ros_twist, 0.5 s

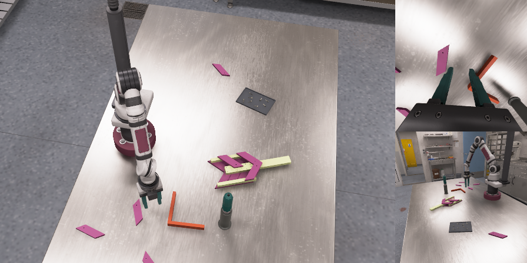R 154 -295 54, 1 1 -100, 86 51 1, 39. Camera 445 -1022 1514, -11 59 -80, 98 19 1

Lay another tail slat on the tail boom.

twist: {linear: {x: -0.090, y: -0.058, z: -0.027}, angular: {x: -0.01, y: 0.00, z: -0.19}}
gripper: {position: 0.039}
